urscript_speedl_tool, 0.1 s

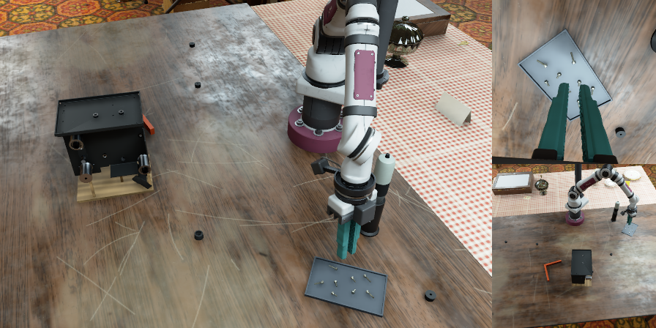R 198 716 571, 5 99 -10, 84 1 54, 12. Camera 795, 1 66 75, 100 -1 0

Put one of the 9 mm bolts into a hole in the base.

speedl(in_tool([-0.027, 0.017, 0.143, -0.02, -0.06, -0.07]), a=5)
rq_move(216)
